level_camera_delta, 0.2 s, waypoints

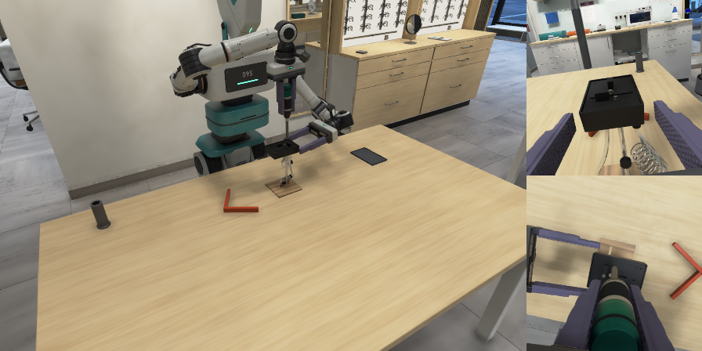R 70 433 1140, 2 100 2, -83 3 -55, 34. L 106 600 1188, -86 18 -48, -49 0 87, 97. Base. Camera 784, -2 53 85, 100 3 0

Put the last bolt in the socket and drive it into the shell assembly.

R505503462501484493490 L537503522510498499492 B500500500
